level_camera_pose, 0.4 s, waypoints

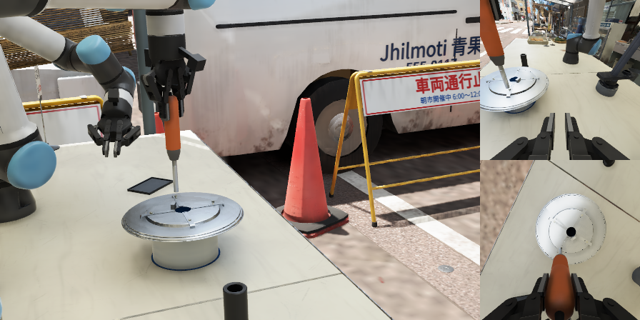R -152 249 1183, -1 100 1, -65 1 -76, 32. L -317 369 1316, 5 42 -91, -99 -9 -10, 14. Camera 557, -1 30 95, 100 4 0
R462562546499600501435501424032 L421592579505542409401491490014

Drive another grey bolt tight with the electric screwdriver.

R462562545499600501435501424022
